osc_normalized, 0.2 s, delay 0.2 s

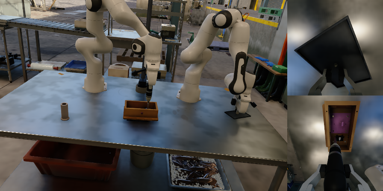R 433 57 984, 0 1 -100, -99 -10 -1, 34. L 233 666 781, -2 -4 -100, 100 -7 -2, 14. Camera 1668 50 1460, -91 -2 -40, -6 99 9

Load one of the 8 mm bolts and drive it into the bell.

[0.004, 0.002, -0.005, 0.000, 0.000, 0.000, 0.39, 0.000, 0.000, 0.000, 0.000, 0.000, 0.000, 0.66]
